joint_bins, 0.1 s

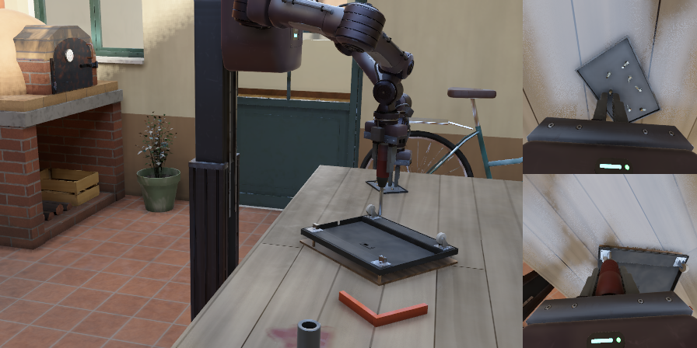R joints 81 25 -107 101 -71 -12 108, 404 -67 950, 0 0 -100, 85 -53 0, 35. L joints 55 56 -104 72 -44 -7 -171, 411 404 775, 1 2 -100, -99 12 0, 9. Torso joints 877. Base. Camera 518 -1747 1367, -26 93 -26, 96 27 1

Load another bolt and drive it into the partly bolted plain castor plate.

128 128 128 128 128 128 128 1 128 128 128 128 128 128 128 22 128 128 128 128
